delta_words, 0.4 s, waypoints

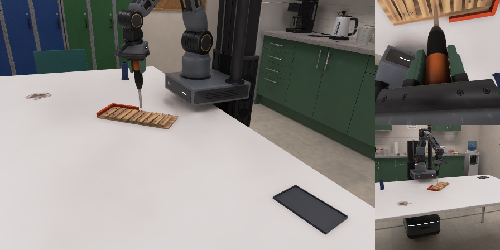R -190 265 1126, 9 99 14, -96 5 28, 33. Base. Camera 469, 1 41 91, 100 -3 0

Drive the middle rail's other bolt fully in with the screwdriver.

R left 3 down 7 away 2 tipright 1 close 33 B500500500
